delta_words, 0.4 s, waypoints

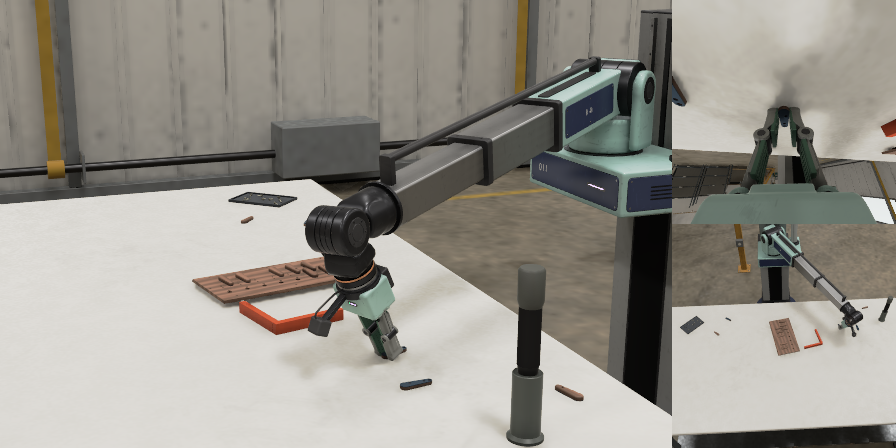R 73 582 1461, 33 90 30, -68 0 74, 14. Base. Camera 601, 0 26 97, 100 1 0

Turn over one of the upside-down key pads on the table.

R left 5 up 17 near 1 tipnear 13 cw 2 tipleft 15 close 14 B500500500
